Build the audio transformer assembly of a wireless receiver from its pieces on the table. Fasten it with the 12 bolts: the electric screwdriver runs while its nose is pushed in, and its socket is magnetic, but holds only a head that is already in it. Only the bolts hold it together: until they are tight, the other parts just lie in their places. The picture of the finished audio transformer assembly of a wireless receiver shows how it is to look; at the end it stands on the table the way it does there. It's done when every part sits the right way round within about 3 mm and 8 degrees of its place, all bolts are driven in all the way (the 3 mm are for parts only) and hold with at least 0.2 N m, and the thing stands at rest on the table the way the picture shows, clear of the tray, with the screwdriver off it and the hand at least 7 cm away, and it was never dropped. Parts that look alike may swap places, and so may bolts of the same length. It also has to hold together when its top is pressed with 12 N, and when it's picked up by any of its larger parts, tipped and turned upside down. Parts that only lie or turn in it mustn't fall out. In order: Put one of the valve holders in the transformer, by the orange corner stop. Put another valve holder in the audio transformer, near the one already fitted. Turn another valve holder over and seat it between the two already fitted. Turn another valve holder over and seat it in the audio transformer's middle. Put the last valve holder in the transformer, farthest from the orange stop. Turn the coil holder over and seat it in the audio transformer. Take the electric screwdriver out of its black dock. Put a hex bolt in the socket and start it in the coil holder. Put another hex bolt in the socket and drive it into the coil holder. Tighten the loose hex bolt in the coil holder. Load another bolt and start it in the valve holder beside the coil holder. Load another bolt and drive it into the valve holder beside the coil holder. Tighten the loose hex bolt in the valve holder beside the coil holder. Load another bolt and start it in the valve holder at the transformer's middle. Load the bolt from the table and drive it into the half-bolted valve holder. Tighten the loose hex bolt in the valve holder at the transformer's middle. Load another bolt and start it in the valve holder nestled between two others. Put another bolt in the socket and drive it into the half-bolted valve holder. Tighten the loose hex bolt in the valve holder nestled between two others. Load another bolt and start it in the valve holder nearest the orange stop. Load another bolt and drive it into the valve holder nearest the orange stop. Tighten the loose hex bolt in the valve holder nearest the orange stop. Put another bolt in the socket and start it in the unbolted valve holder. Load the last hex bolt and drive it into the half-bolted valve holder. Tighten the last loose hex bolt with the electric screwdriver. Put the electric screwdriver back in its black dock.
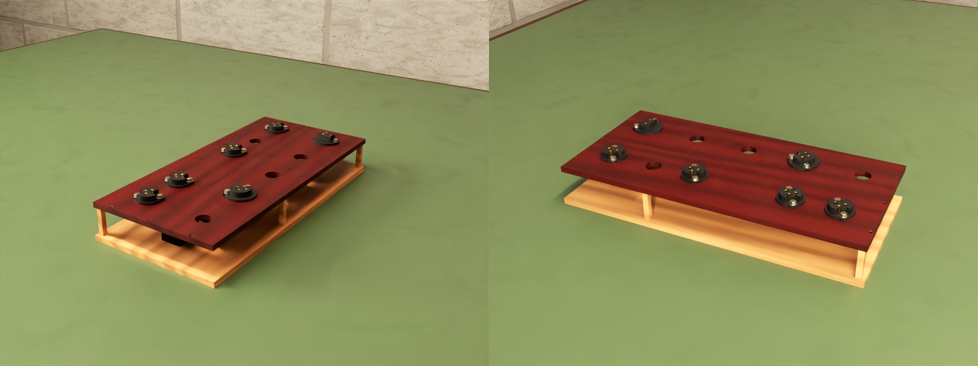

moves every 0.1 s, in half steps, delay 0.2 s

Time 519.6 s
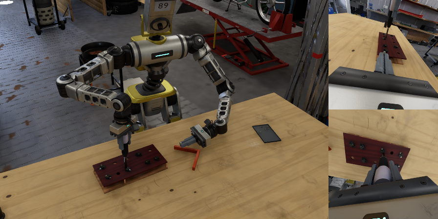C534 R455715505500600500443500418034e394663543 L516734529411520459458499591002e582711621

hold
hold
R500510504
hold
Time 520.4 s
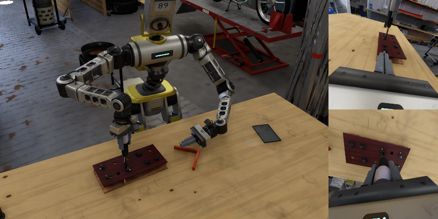C534 R455716505500600500443499418034e394663543 L516734529411520459458499591002e581711621

hold
hold
R500512504
hold
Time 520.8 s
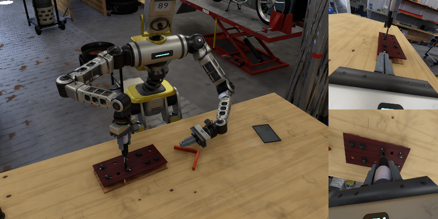C534 R455716505500600500443500418034e393663543 L516734529411520459458499591002e582711621

hold
hold
R498512505
hold
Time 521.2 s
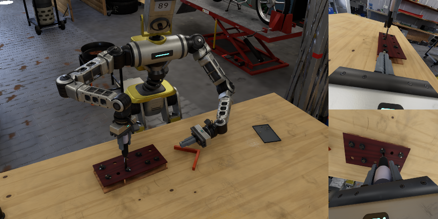C534 R455716505500600500443499418034e394663543 L516734529411520459458499591002e582711621

R497512504
hold
hold
hold
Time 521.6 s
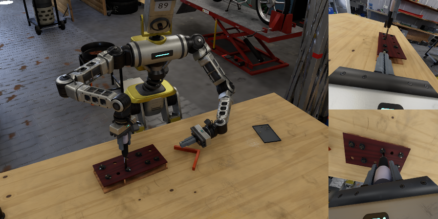C534 R455716505500600500443500418034e393663543 L516734529411520459458499591002e582711621

hold
hold
hold
hold
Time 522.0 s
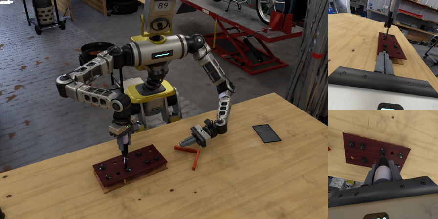C534 R455716505500600500443500418034e393663544 L516734529411520459458499591002e581711621

hold
hold
hold
R500502504500498500500
